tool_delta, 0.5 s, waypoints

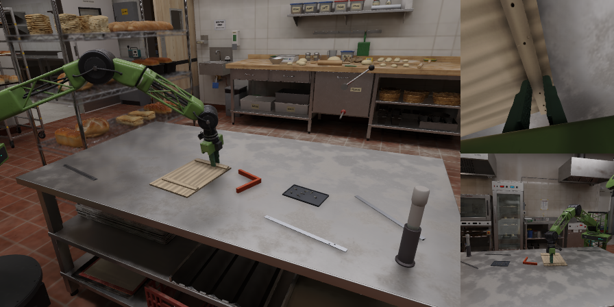R -85 587 1302, 8 99 14, 55 -16 82, 20. Base. Camera 601, -1 38 93, 100 3 0

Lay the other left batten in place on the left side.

R500501507517500500490 B500500500
